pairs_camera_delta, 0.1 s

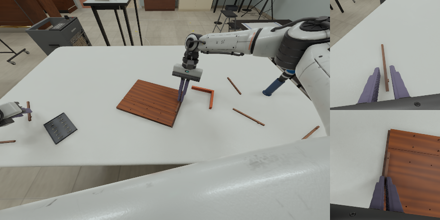R 84 -61 591, -13 80 59, -93 -30 20, 5. L -700 13 545, -44 -5 90, 79 -50 36, 26. Base. Head -12 55. Camera 486, 0 -57 -82

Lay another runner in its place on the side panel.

R: position x=+0 y=+1 z=+1 grip=-5 | L: position x=-2 y=+3 z=+4 | base forward=+0 left=+0 turn_left=+0.0 | head pan=+0.1 tilt=+0.0
